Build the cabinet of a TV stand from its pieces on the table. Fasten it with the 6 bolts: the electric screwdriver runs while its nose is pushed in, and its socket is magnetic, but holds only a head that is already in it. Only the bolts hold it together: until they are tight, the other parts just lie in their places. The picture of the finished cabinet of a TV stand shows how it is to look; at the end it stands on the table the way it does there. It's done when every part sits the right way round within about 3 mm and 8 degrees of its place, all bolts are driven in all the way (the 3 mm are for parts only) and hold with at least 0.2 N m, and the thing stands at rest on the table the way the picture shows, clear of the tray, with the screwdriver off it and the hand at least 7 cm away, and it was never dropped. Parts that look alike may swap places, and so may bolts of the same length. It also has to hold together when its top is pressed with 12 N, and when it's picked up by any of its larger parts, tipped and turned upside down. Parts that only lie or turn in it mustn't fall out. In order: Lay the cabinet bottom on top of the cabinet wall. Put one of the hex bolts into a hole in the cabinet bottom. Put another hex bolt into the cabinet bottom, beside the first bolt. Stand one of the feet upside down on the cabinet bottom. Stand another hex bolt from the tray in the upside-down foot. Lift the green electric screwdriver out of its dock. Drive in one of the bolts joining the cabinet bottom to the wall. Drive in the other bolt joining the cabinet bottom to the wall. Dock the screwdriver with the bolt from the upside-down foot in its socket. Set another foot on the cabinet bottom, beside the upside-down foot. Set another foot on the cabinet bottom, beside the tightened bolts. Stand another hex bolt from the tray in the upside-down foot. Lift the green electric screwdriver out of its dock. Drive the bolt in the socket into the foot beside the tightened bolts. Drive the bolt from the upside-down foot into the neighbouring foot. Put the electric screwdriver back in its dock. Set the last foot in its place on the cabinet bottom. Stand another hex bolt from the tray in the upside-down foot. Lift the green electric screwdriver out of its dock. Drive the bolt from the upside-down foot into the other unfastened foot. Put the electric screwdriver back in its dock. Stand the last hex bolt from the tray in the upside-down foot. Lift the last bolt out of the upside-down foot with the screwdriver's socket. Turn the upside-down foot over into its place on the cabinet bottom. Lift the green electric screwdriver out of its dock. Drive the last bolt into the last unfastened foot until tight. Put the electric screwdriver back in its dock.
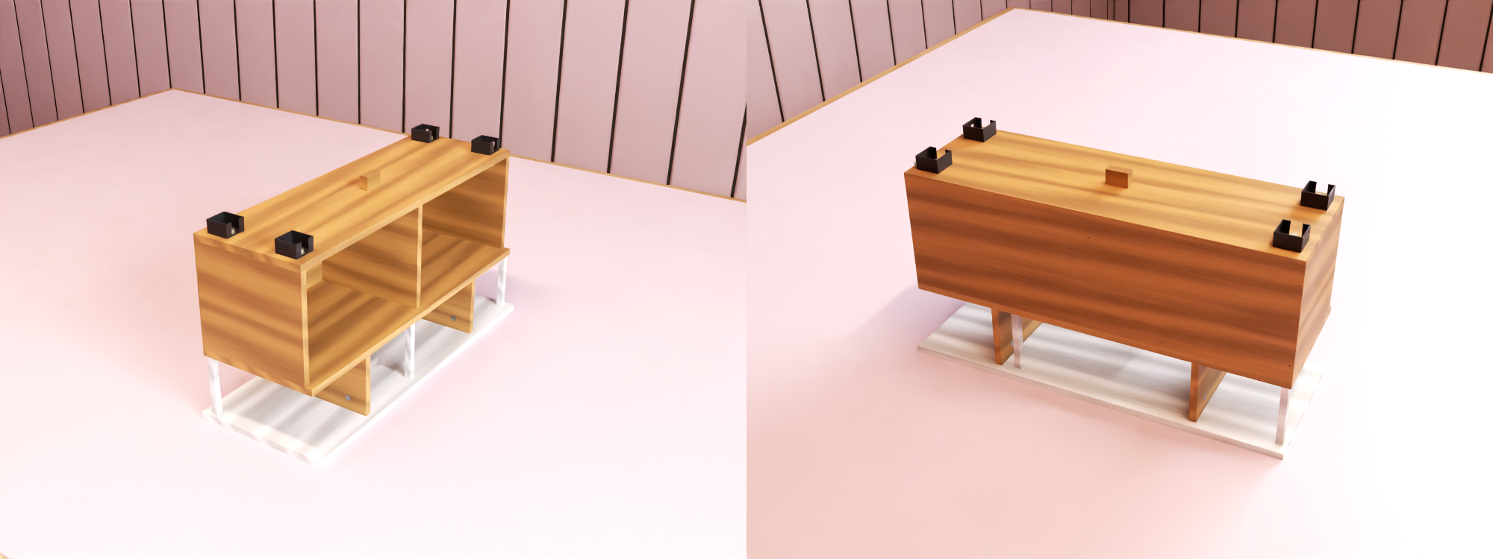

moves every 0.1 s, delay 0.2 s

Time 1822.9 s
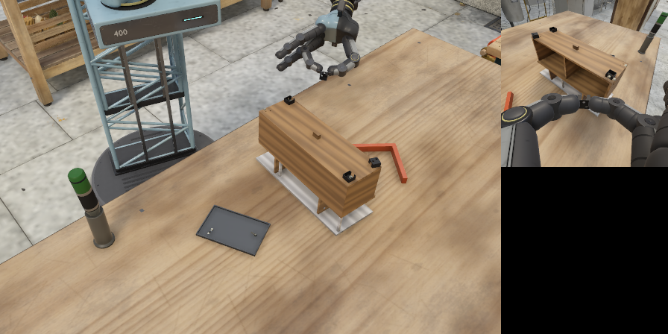C545 R545668502470539413405496531011t500481658i530616664m500516660r470617663e509542548

R469502462489501502500
R470502461492501501500
R474504465495501501500
R479506472497501501500
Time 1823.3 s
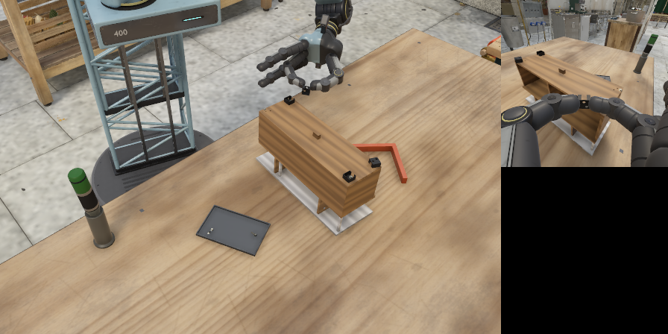C545 R533668487468523408406499533011t500481658i530616664m500516660r470617663e511546544

R486508483
R493509492
R497507498
hold
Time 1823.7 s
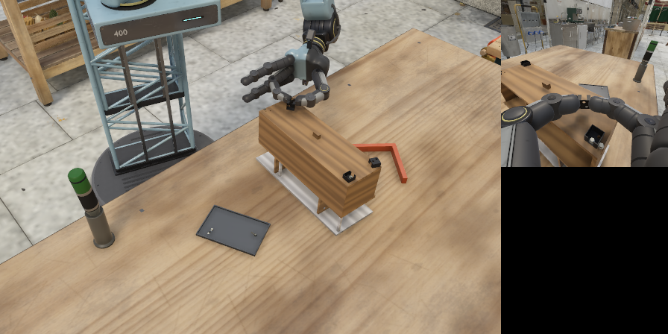C545 R525671477467519408406499534011t500481658i530616664m500516660r470617663e512548541

R500501500
hold
hold
hold
hold
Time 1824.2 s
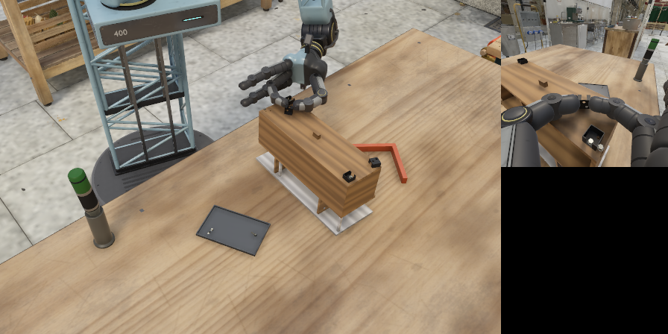C545 R525672476467519408406499534011t500481658i530616664m500516660r470617663e512549540

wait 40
R499501500
R499503500
hold
Rt500501499
Rm500499500
Rt500499500m500501500
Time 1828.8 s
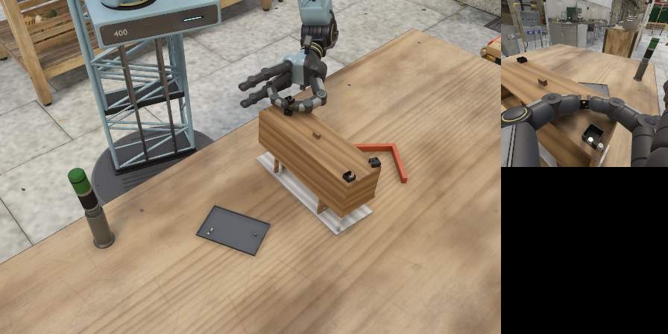C545 R525673476467519408406499534011t500481658i530616664m500516660r470617663e513550540

hold
Rt500498500m500501500
Rt500497500i500502498m500503500r500502498
Rt500496500i500505496m500505500r500505496
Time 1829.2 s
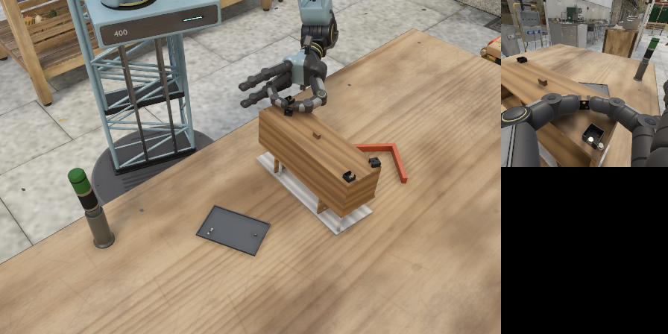C545 R525673476467519408406499534012t500481658i530616664m500516660r470617663e512550540

Ri500507495m500504500r500506495
Rr500506496
Ri500503497r500504497
Ri500501499
